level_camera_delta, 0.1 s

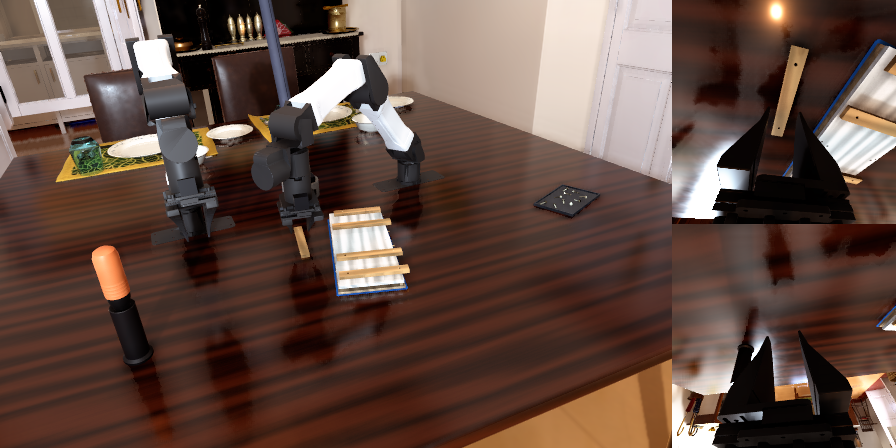R -292 421 806, 9 97 -24, 93 0 36, 36. L -117 501 958, -2 100 -1, 98 2 21, 35. Camera 542, -3 46 89, 100 7 0

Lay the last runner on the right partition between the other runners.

R500500500500500500500 L499512504500502499500
